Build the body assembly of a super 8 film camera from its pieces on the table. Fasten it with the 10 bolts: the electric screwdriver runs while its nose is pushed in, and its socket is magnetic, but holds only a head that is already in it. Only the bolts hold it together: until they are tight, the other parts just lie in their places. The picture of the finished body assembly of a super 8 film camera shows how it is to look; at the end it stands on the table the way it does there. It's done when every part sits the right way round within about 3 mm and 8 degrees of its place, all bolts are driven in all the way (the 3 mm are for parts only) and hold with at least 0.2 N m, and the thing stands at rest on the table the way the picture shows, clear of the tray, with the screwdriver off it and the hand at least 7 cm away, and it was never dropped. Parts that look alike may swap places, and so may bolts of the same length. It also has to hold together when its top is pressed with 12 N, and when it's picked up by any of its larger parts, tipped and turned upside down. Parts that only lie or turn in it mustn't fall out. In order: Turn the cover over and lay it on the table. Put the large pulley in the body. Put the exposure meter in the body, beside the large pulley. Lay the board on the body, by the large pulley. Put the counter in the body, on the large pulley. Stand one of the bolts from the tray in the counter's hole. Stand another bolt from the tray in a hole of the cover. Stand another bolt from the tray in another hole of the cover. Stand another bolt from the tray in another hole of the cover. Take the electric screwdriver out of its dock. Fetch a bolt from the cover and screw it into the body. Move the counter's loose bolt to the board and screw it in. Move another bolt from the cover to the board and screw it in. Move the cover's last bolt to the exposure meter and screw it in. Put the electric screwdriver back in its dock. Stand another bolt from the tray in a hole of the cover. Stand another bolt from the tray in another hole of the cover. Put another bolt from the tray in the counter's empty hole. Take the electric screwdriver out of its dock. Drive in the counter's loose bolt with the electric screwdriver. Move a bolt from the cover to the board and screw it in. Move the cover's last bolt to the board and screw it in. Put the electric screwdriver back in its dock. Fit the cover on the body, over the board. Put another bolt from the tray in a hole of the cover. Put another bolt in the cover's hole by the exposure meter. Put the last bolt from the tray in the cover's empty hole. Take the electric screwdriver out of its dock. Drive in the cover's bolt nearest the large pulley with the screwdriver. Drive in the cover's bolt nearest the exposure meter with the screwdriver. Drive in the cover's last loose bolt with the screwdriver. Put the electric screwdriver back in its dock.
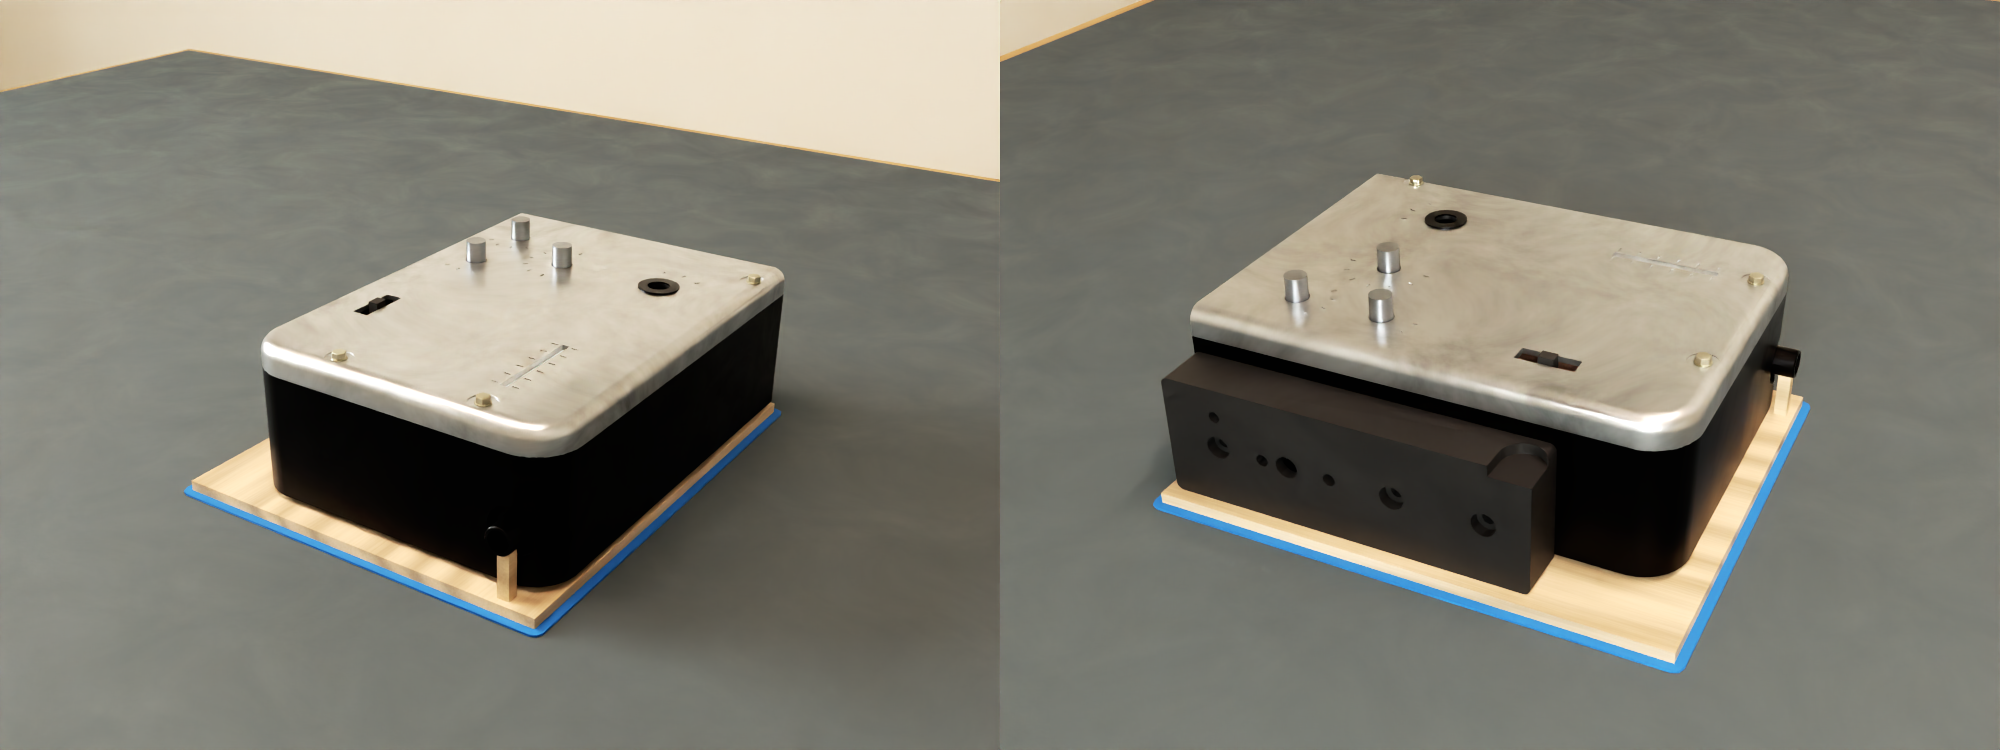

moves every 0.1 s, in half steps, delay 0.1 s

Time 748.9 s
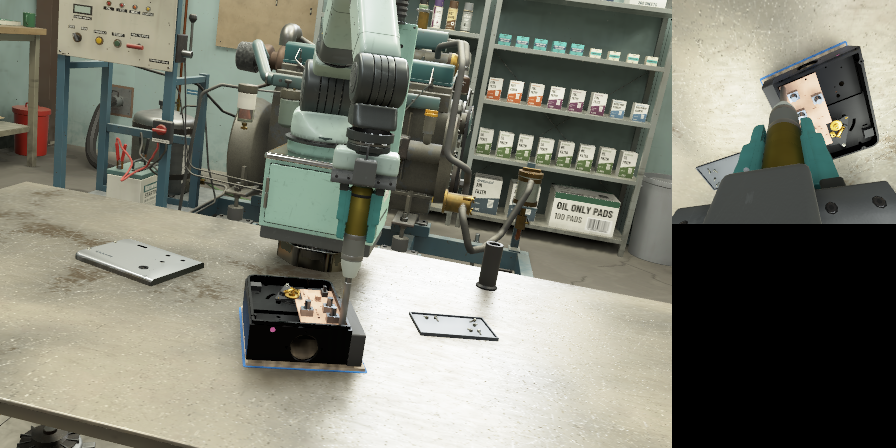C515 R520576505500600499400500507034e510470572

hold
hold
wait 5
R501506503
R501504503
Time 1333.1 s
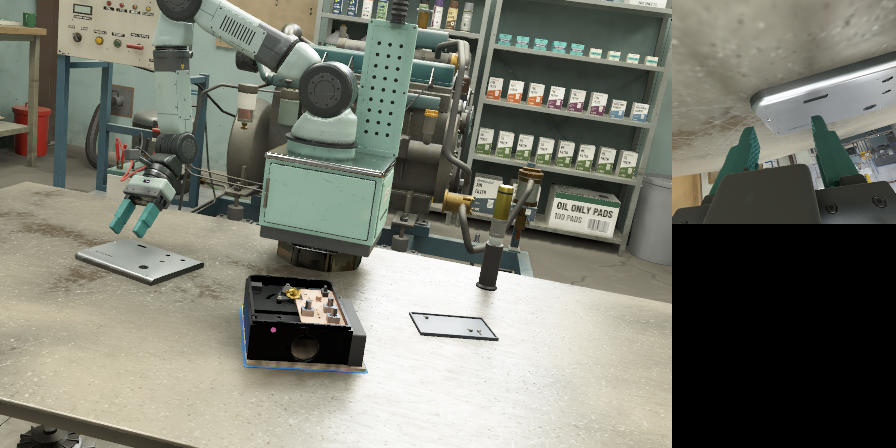C515 R407619611473570434587489452055e420496652

R500508500
R499510502
R499512502
R500512500
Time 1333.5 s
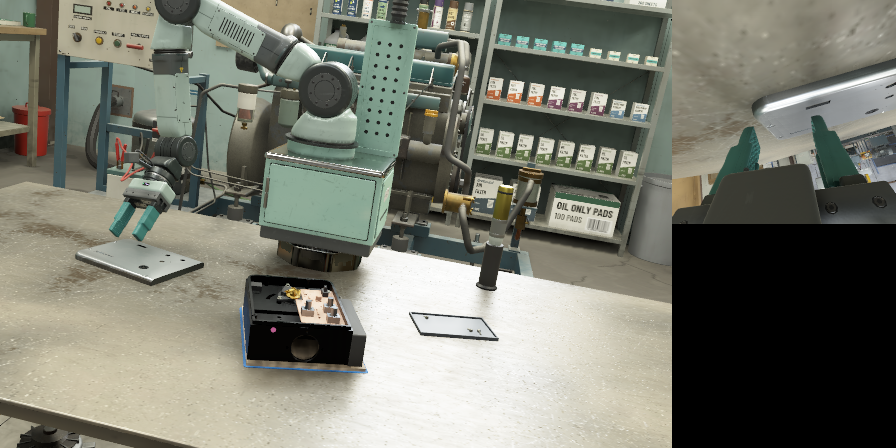C515 R407622611473570434587489453055e419498652

R503510499
R502508501
R500508500
R500510500
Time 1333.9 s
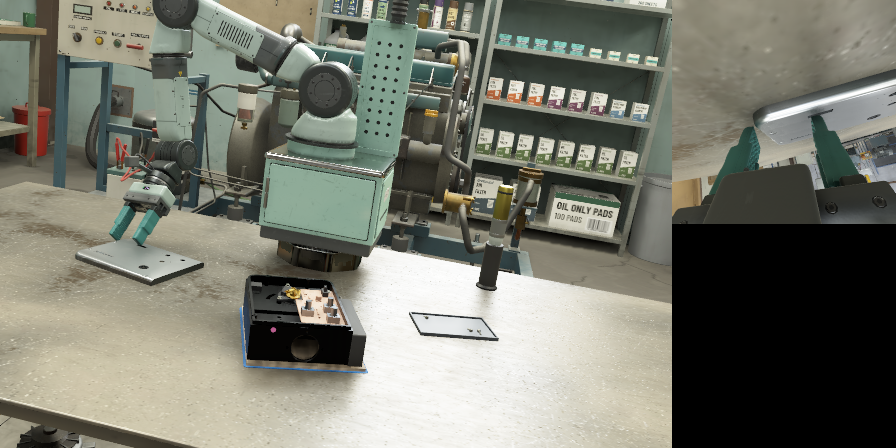C515 R407623611473570434587489453055e419500652

R500508500
R500500500
hold
hold
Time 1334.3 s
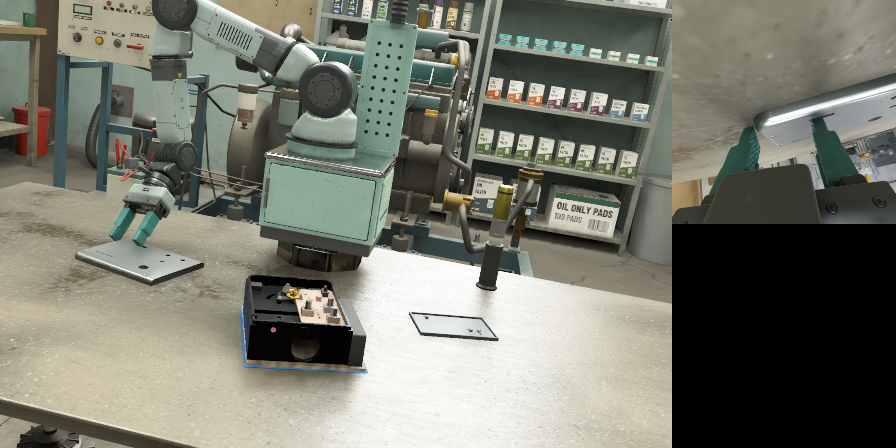C515 R407624611473570434587489453055e418501652

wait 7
R500500500500500500460
R500500500500500500460
R500500500500500500460
R500500500500500500460
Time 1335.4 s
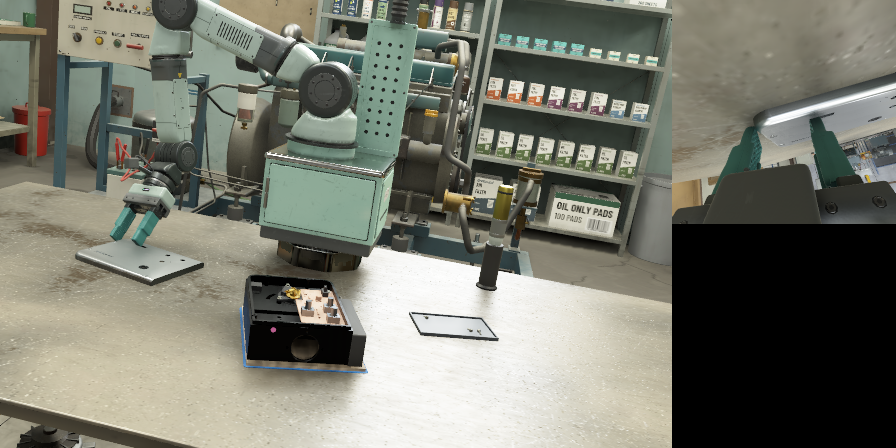C515 R407624611473570434587489453050e418501652

R500500500500502500490
R500500500500502500490
R500500500500500500490
hold
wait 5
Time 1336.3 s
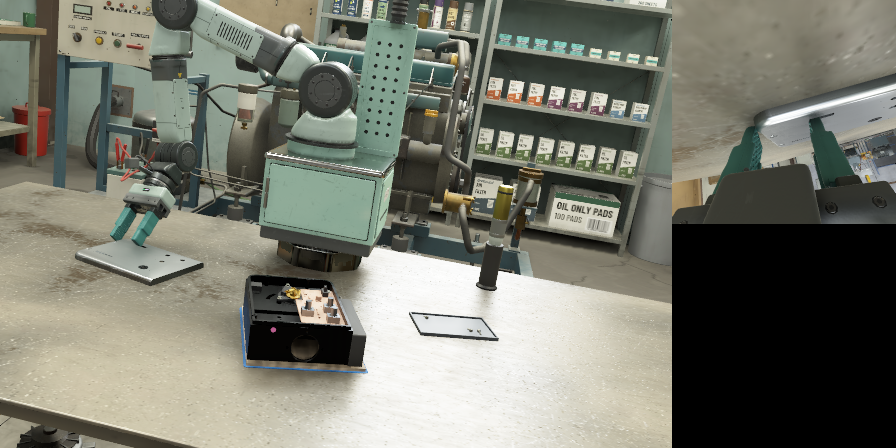C515 R407624611473570434587490452050e418501652

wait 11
R498500499501500498500
R498498499502500496500
R498492499504500495500
R498486499509502493500
